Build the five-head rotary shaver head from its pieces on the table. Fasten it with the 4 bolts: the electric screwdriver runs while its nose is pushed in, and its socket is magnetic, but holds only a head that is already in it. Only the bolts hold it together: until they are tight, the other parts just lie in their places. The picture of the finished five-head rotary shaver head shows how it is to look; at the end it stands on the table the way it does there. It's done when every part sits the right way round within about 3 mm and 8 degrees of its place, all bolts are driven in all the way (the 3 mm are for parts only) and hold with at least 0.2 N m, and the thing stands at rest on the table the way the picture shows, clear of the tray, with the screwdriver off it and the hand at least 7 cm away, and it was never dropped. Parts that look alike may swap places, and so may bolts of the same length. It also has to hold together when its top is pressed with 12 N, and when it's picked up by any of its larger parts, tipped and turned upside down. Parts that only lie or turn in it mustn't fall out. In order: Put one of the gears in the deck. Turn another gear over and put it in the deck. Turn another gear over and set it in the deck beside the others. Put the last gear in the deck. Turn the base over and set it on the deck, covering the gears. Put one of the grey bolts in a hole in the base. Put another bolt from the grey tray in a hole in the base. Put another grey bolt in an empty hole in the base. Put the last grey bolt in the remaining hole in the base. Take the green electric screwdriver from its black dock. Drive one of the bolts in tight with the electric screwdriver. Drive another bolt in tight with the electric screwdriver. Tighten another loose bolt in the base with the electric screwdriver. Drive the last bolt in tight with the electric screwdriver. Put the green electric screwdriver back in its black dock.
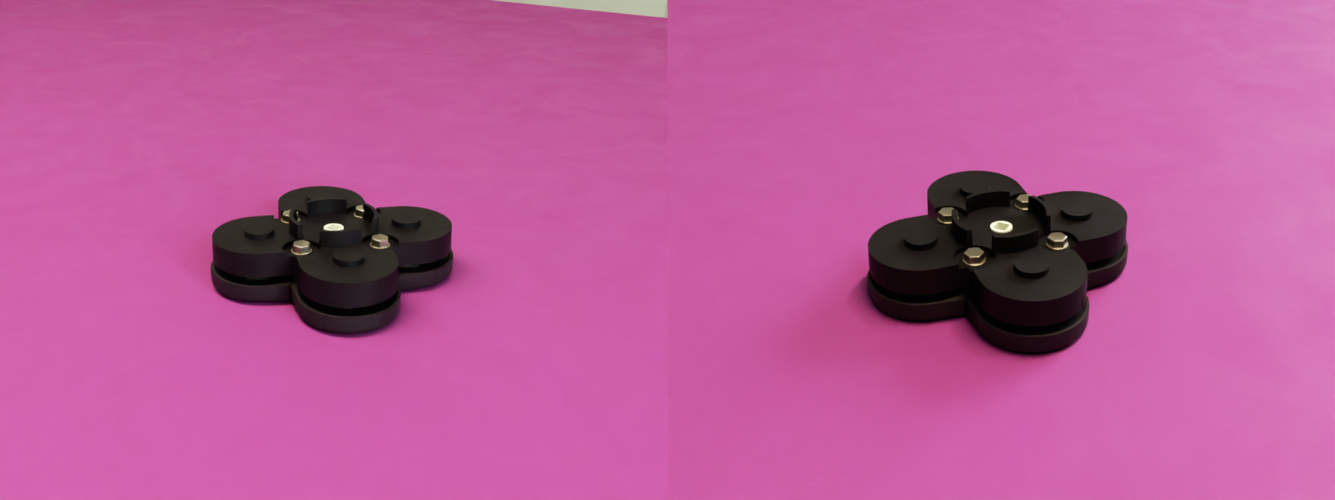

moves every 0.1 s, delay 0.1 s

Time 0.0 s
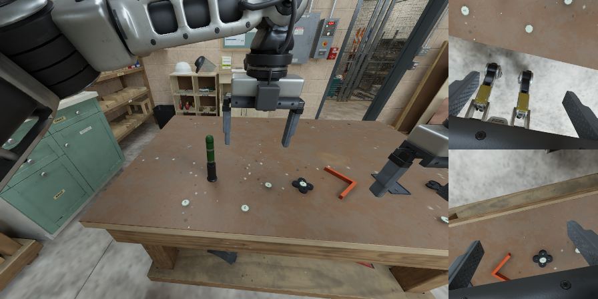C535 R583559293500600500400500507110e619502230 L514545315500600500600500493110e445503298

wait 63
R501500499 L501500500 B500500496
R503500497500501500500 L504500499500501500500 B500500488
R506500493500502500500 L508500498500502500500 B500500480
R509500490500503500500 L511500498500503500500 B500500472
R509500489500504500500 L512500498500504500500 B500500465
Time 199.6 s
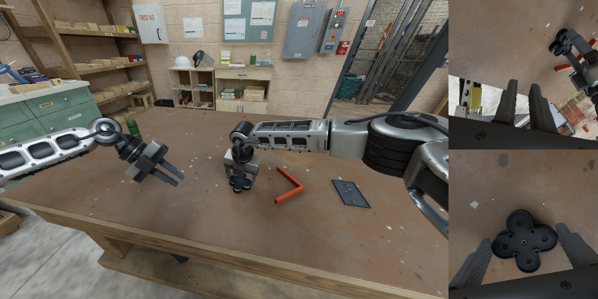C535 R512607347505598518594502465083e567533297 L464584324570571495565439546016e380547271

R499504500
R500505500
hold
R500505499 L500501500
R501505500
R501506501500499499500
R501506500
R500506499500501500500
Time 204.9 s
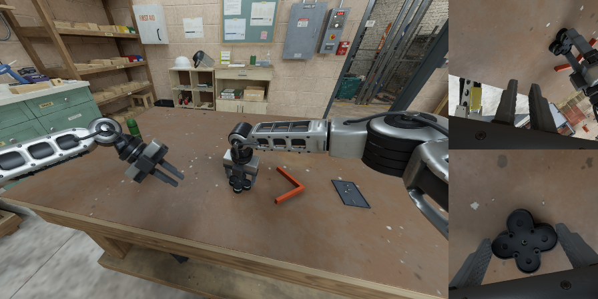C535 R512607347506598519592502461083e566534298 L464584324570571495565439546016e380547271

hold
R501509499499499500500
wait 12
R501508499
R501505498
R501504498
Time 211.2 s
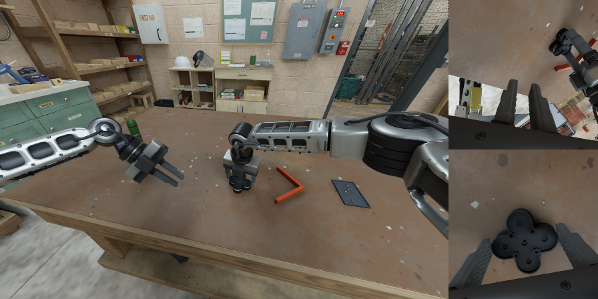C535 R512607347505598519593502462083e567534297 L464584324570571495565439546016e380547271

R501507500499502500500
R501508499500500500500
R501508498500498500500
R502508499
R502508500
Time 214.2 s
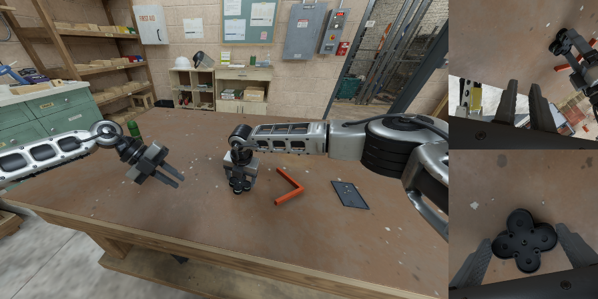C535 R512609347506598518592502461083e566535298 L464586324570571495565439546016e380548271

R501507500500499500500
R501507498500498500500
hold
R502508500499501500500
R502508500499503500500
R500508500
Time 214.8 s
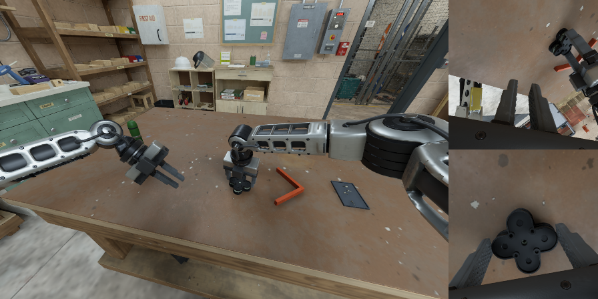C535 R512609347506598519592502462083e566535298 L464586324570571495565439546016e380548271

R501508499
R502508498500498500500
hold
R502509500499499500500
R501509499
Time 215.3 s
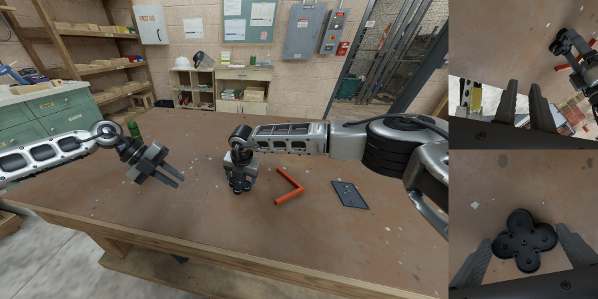C535 R512609347506598519593502462083e566535298 L464586324570571495565439546016e380548271

R501509498499502500500
R502509498
R502509499
hold
hold
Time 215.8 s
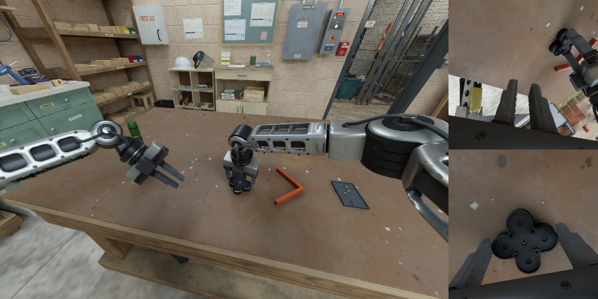C535 R512609347506598519592502461083e566535298 L464586324570571495565439546016e380548271

R502510499499499500500
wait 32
R502509499
R502507499
R501504499
R501500499
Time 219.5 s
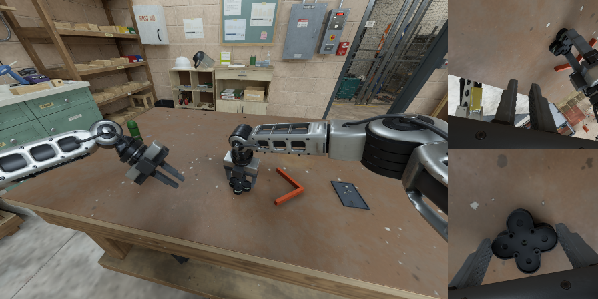C535 R512608347506598518592502462083e566535298 L464586324570571495565439546016e380548271

R501495499
R501489500
R500484501
R500484501
R499487500
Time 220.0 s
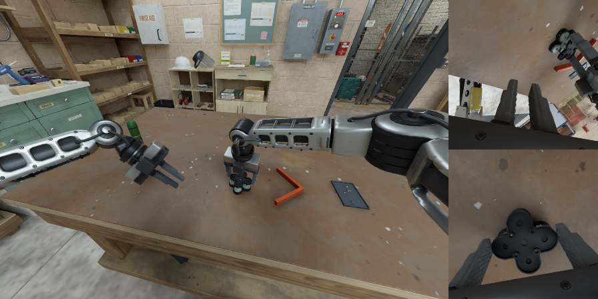C535 R513603347506598518592502462083e567532297 L464586324570571495565439546016e380548271

R500492499
R500496499
hold
hold
hold
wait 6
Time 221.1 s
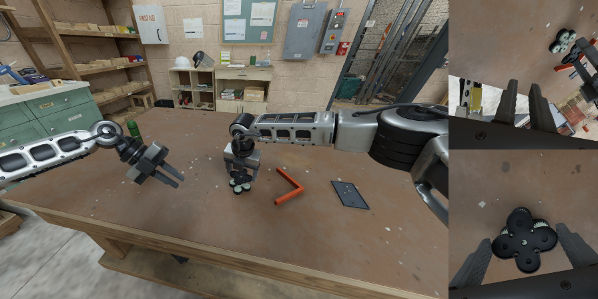C535 R513601347506598518592502462083e567530297 L464586324570571495565439546016e380548271

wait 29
L500500500500500500505
R499499499501500503500 L502500500498499498500
R498498496502499507500 L506499499496497495513
R496496493504497513500 L512498497491493491500
R493493489506495520500 L517497496487490488515
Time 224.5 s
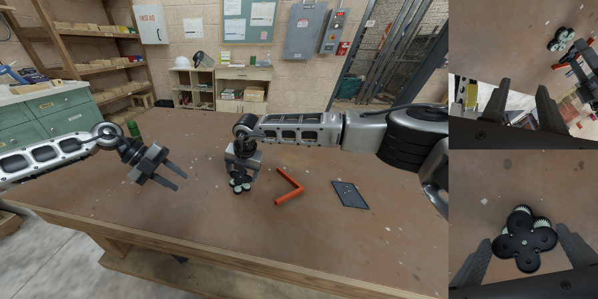C535 R512600345495598521592512464083e574531296 L467585323575566494558438553034e380549271

R492490486507494525500 L521497497483489485500
R492489485507493527500 L522496498481489483515
R492489485508493527500 L522496498480489483500
R493488485508493528500e540519474 L522496497479490483515
R493488484508493528500 L522495496479492483500e505517501
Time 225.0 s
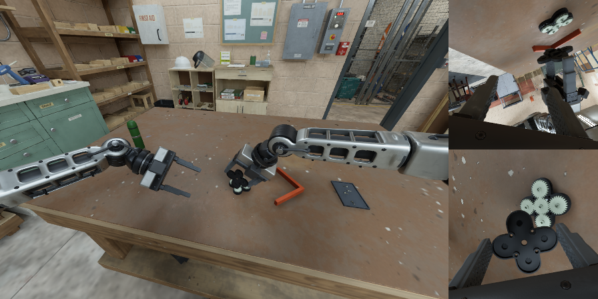C535 R507593337448580530578558479083e597538284 L478583322592538493528449582079e382556271

R492488484508493527500 L522495496478493483513
R492487483508493527500 L521494496478495484500
R494488482508494528500 L521496496478496484507
R495486483508494527500 L521496497482497486500
R496486483508494526500 L521497497487499490500
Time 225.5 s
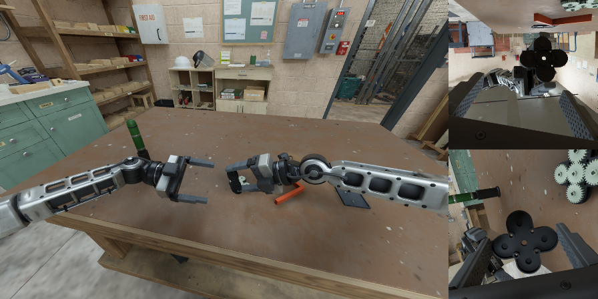C535 R504586328414540531542591498083e609554270 L490580320599507493509480598099e387565272

R496487484508495525500e499555468 L518498498492500494500
R496487485509495525500 L514499499496500497500
R496487487508495522500 L508500499
R499491490505497517500 L503500499
R499494494503498510500
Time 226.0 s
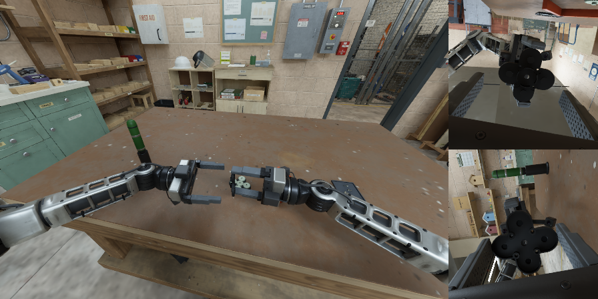C535 R503580321403499526502599512083e606580254 L496579319600500493507487599099e390569274

L500500500
hold
hold
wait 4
L501500500
L504500499
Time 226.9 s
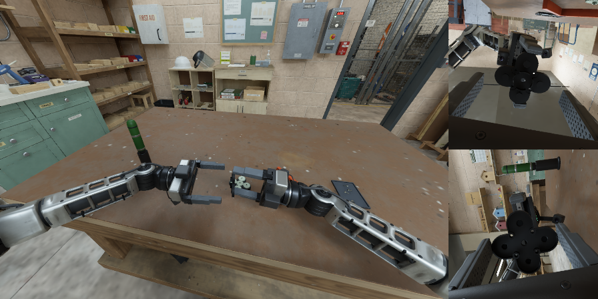C535 R503579320403496525499599513083e604582253 L496579319600501492508487599099e390569274

L507500499499499499500
L510500499
L512500499
L512500499
L510500499
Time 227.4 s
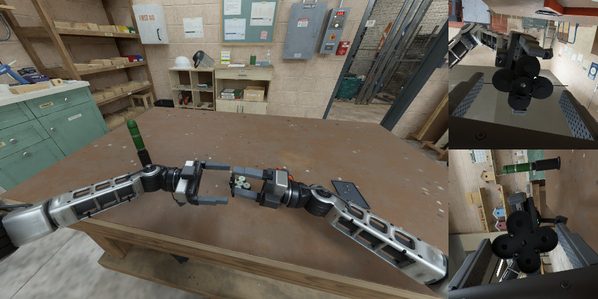C535 R503579320403496525499599513083e604582253 L502579319600500493507487599099e393571275

L508500499
L505500500
L503500500
hold
hold
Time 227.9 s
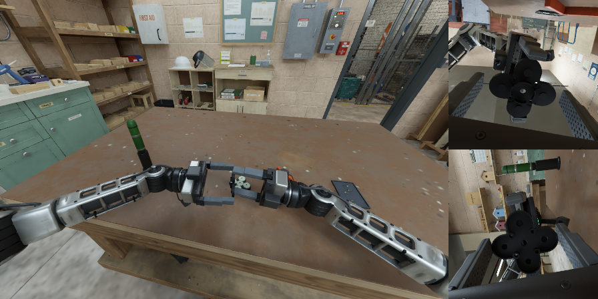C535 R503579320403496525499599513083e604582253 L504580319600500493507487599099e394571276

L500499500500500500460
L500499500500500500460
L500500500500500500460
L500500500500500500490
L500500500500500500490
L500500500500500500490
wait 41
R500500500500500500514
R500500500500500500513
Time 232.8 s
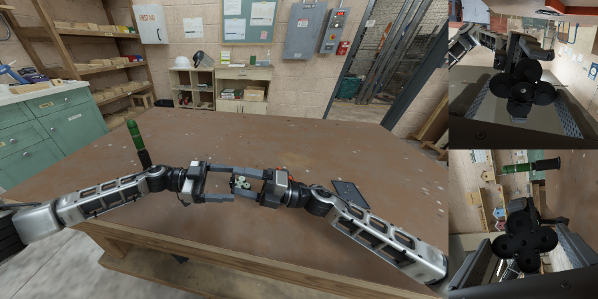C535 R503579320403496525499599513083e604582253 L504579319600500493507487599083e394571276

hold
hold
R501500500
R504500499 L498501501500500501500
R509500498 L496502503501500503500
R518502497500500499500 L496506506502500510500
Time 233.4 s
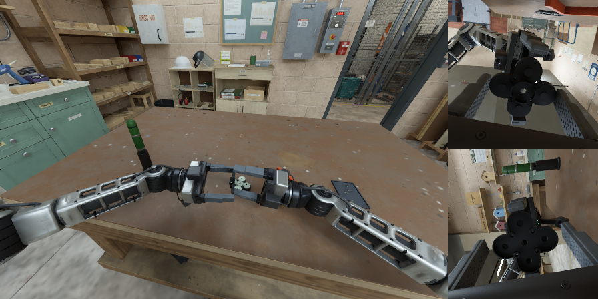C535 R504579320403496525499599513096e605581252 L504580319600501493507487599083e394570276

R528503497499500496500 L498510510503501518500
R537504501497500490500 L502513514505501524500
R541504507495500485500 L506515518506501529500e511453531
R546506510494500480500 L508515520506501531500
R550507512493500477500 L507515520506502532500
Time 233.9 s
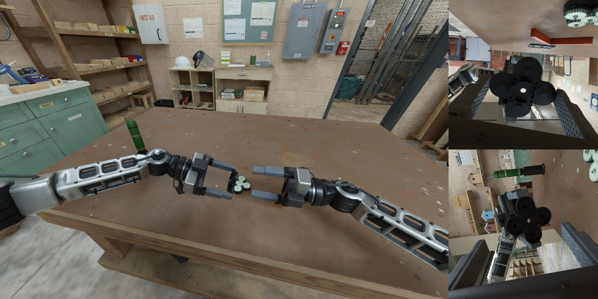C535 R521581321404513525516598508096e617567248 L505586326592539493514484598083e398551289

R551507512492500476500 L506515519506502532500
R551508511492500476505 L504514520506502532500
R551508511493500476500 L503513520505503531500
R552507512493501476497 L503512519505503531500
R554505513493501476500 L503512519505504532500e560471514
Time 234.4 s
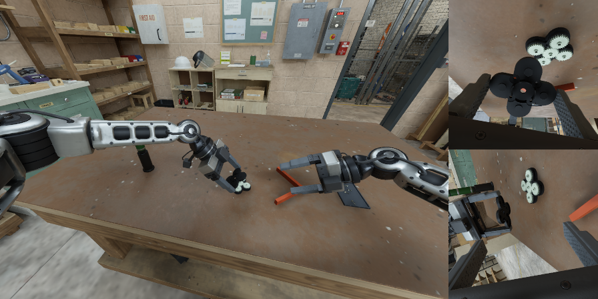C535 R548585327420556521556583496101e621552250 L507593336555583495528487595083e420530302

R555504512493501476500e498484512 L503511519504504532500
R554505511493500476508 L503511519504503529500
R552505510493500476500 L503511516503503525500
R552506510493501476500 L502513511502503518500
R553504510493501475500 L502513506501502510500
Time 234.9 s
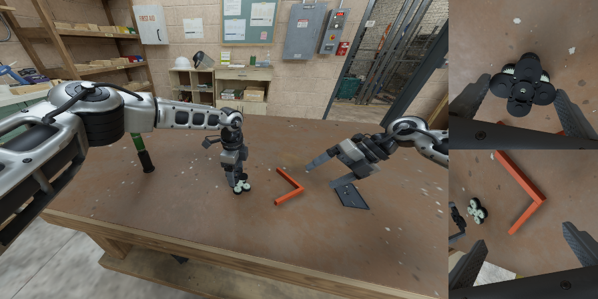C535 R577588333452587512586550486099e619547257 L508600346506600499538498593083e451526305

R553503510493500475500 L501511502500501504500
R552503510493500476500 L500509500
R547506509494500479500 L500505500
R538509508496500482500 L500502499500500500500
R525511506498500488500
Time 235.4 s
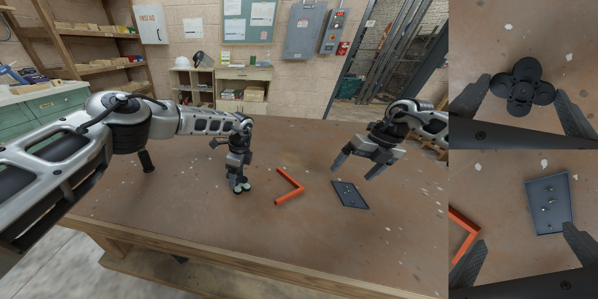C535 R604590338491600501598509480099e614543266 L508604347500600500539500592083e454529305

R512510504499499494500
R504507502
R500504501500499499500
R500501500
hold
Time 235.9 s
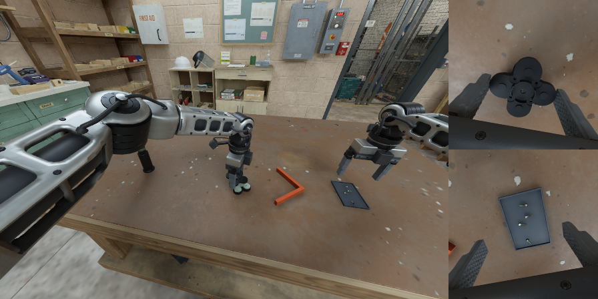C535 R610594340500600500598500481099e613543268 L508604347500600500539501592083e454529305

hold
hold
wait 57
R500500500500499500497 L501501500
R501501501500495500500 L502502499
R501503501500489500489 L504504498
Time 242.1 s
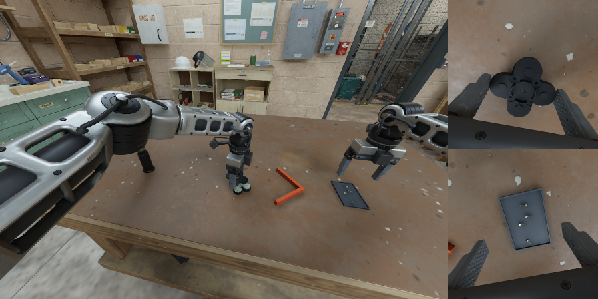C535 R610594340500600500599500484096e613543268 L509605347500600500539501592083e454529305

R502504500500482500500 L506507497500499500500
R502505500500476500489 L508509496
R503506500500472500500 L507508496500499500500
R503507500500470500489 L504507497
R503506500500470500500 L502505499
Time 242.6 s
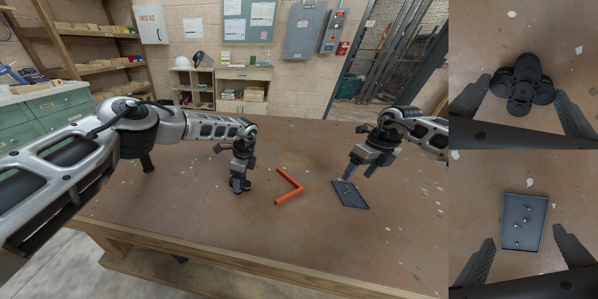C535 R611597340500600500596500528065e613544268 L512609345499600499538501593083e457531305

R503506500500470500489 L500503500
R503506500500470500500
R503506499500470500489 L499502501
R503506499500470500500 L500502500
R503506499500470500489 L500502500
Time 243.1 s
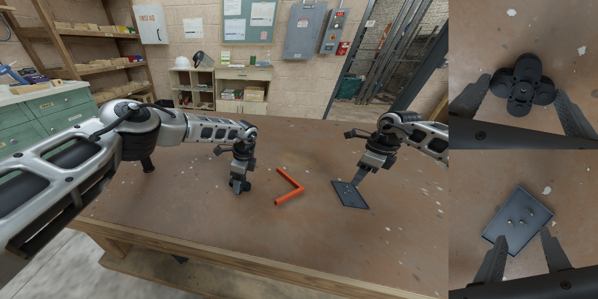C535 R612600340500600500567500574043e613545268 L512610345500600499538501593083e457532305

R503506500500470500500 L500501501
R503506500500471500492 L499501501500499500500
R503507500500473500500 L499501499499498500500
R502507500500478500500 L499501498
R501506500500486500500 L501501500500500500500
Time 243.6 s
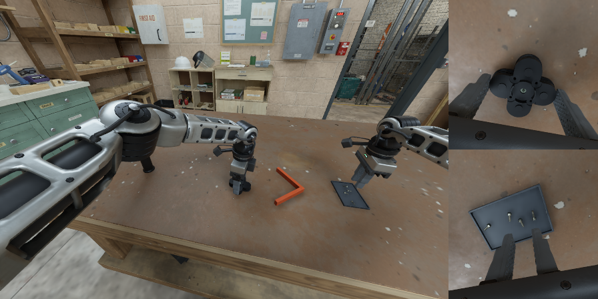C535 R614603340500600500523500597024e613546268 L511610345500600499536501593083e457532305

R501504500500493500500 L502501501500502500500
R501502500500497500500 L500501500500503500500
R500501500500499500503 L498500500
L499500500500499499500
R500499500500500500496 L501500500500497500500
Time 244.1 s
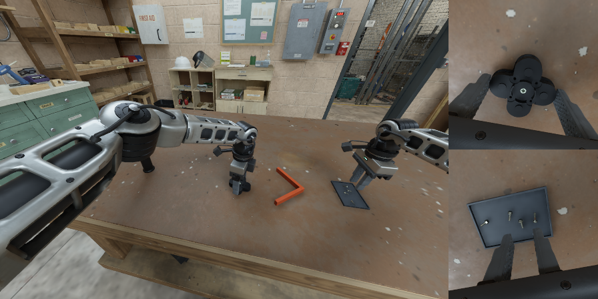C535 R614605340500600500516500599027e613546268 L511611345500600499538501593083e457533305

L501500500
L500500501500500500500
R500500500 L499500500500502500500
L499501499500502500500
L501501499
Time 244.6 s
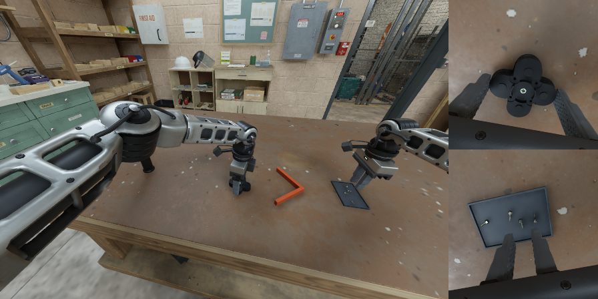C535 R614604340500600500516500599023e613546268 L511611345500600499538501593083e457533305

L501501500500500500500
L501501500500499500500
L501502500
L500502500
hold
hold
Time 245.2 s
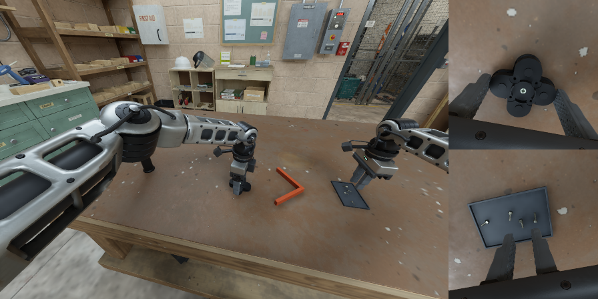C535 R614604340500600500516500599023e613546268 L512611345500600500537500593083e457533305

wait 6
R500500500500500500494
R501504500
R501508500500500500493
R501513500500499500500
R501516500 L501502499
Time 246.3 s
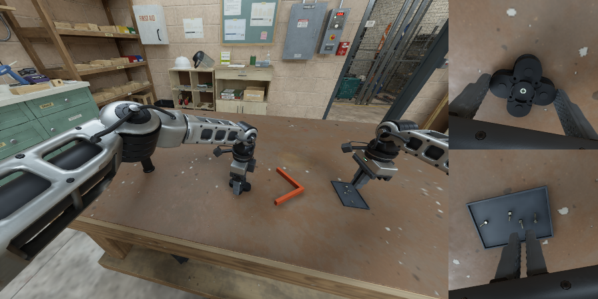C535 R614606340500600500516500599009e613547268 L512611345500600500537500593083e457533305

R501516499500499500500
R500512500
R500508500
R500506500
hold
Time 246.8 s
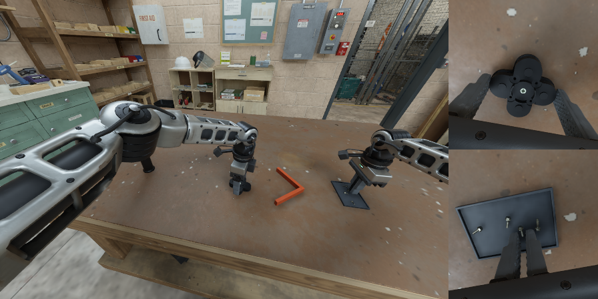C535 R615613339500600500515500599009e612549268 L512611345500600500537500593083e457533305

R500502500
hold
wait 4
R500502500500500500491 L500502499499500500514
L500502499499500500513
hold
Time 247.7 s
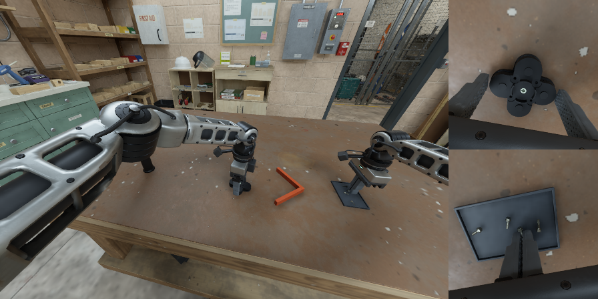C535 R615613339500600500515500599002e612549268 L512611345500600499537501593096e457533305

hold
R501501500 L501499500
R501498500 L500495500
R501494501 L500490500
R500487501 L499484501
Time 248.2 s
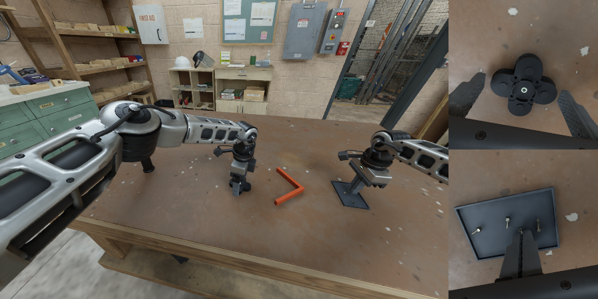C535 R615612339500600500515500599002e612549268 L512609345500600499537501593096e456532305

R500483500 L500481501
R500485499 L500484500
R500489500 L500489500
R500494500 L500494500
hold
